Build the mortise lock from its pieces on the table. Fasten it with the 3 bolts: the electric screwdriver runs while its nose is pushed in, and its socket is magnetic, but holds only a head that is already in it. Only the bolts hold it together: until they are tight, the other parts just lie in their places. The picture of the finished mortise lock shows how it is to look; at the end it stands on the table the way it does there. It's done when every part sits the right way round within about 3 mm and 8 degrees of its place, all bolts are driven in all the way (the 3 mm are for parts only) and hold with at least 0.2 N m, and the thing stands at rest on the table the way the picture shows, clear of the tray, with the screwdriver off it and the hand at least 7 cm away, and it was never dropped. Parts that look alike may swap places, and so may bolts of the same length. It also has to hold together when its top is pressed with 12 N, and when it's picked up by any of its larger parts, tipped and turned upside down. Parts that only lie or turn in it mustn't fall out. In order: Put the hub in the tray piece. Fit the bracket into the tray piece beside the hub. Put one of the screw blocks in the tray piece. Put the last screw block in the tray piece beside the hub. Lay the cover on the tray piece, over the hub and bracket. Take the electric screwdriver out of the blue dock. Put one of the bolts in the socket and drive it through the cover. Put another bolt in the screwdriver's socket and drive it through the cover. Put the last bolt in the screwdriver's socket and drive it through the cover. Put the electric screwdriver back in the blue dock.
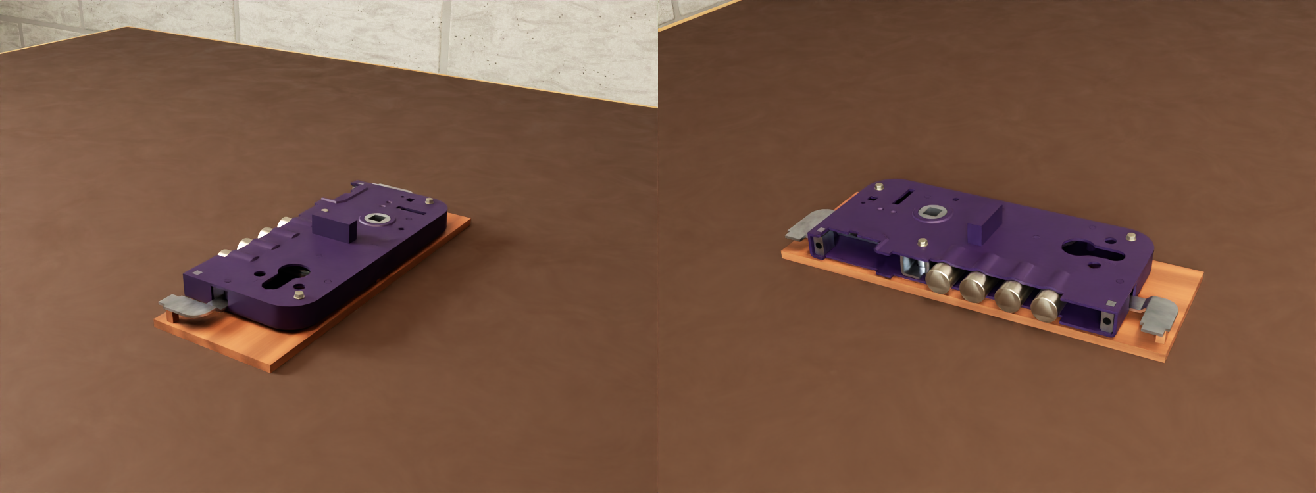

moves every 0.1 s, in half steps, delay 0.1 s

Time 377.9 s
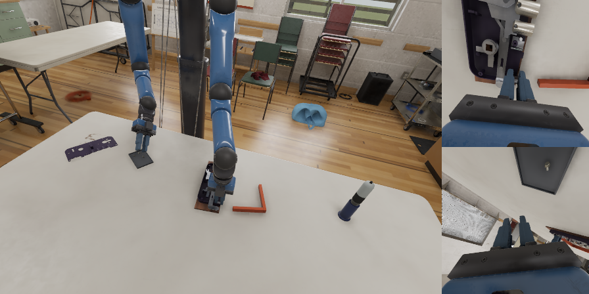C539 R429654425502550413570561537020e401610549 L515673376499600500599501483012e511596454

hold
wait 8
L500500500500502500515
L500500500500502500504
hold
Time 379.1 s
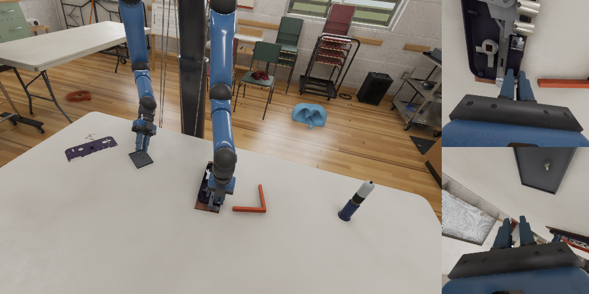C539 R429654424502550414570561537020e401610549 L515673376500600500598500482012e511596454

hold
hold
hold
L500496500
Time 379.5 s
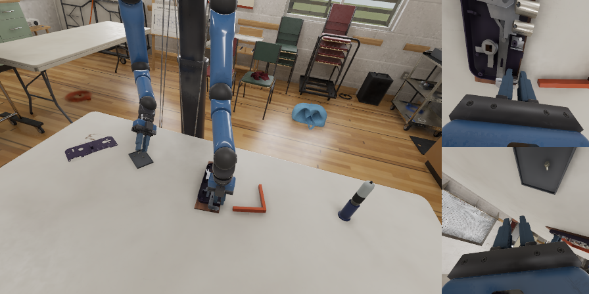C539 R429654424502550414570561537020e401610549 L515673376500600500598500482016e511596454

L500488500
L500480500
L500476502
L500476502
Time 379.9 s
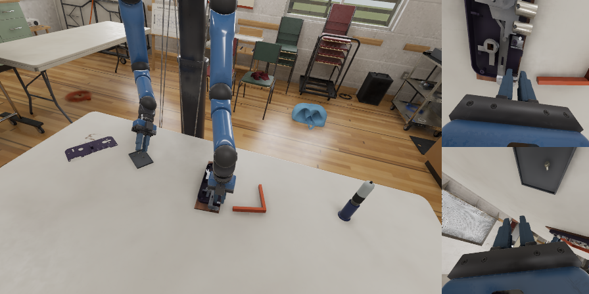C539 R429654424502550414570561537020e401610549 L515670376500600500598500482016e511596455

L500476502
L500480502
hold
hold
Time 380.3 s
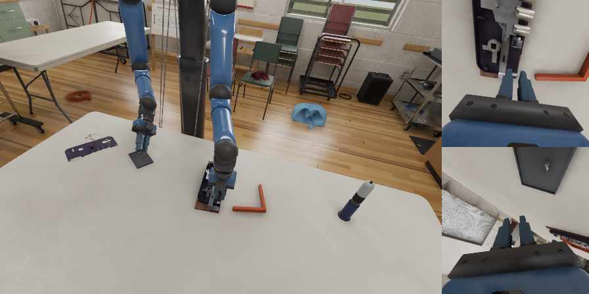C539 R429654424502550414570561537020e401610549 L515665377500600500598500482016e511597456

hold
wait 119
B500499500
B500493500
B500482500
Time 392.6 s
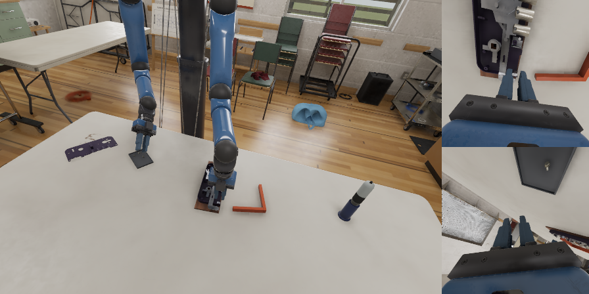C539 R429654424502550414570561537020e401610549 L515665377500600500598500482016e511597456

B500469500
B500458500
B500450501
B500447501
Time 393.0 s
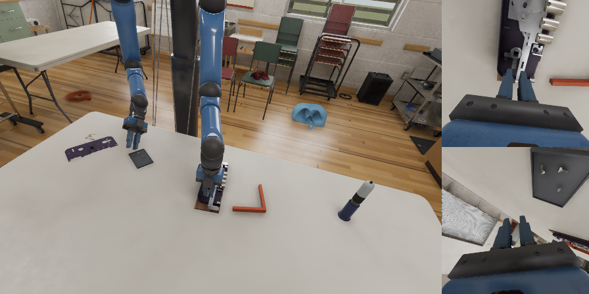C539 R415654429502550414570561537020e389610553 L501666381499600500598501482016e499597460

L498498500 B500448500
B500453500
B500461501
B500473501
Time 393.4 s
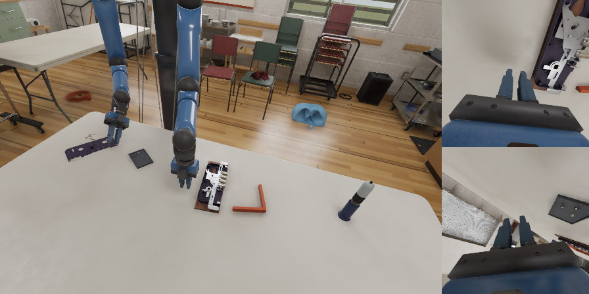C539 R393654436502550413570561537020e368610560 L479665389500600500598500482016e477597467

B500486500
hold
hold
hold
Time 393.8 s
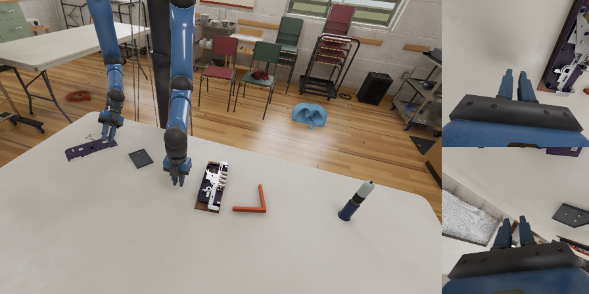C539 R388654438503550413570561537020e360610562 L474665390500600500598500482016e470597469

hold
hold
hold
hold
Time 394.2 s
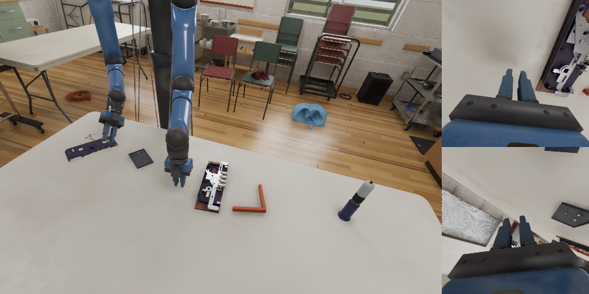C539 R388654438502550414570561537020e361610562 L475665390500600500598500482016e470597469

hold
hold
hold
hold
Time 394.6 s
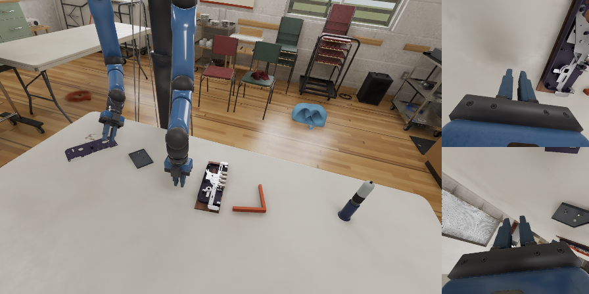C539 R389654438502550414570561537020e360610562 L475665390500600500598500482016e470597469

hold
hold
hold
hold
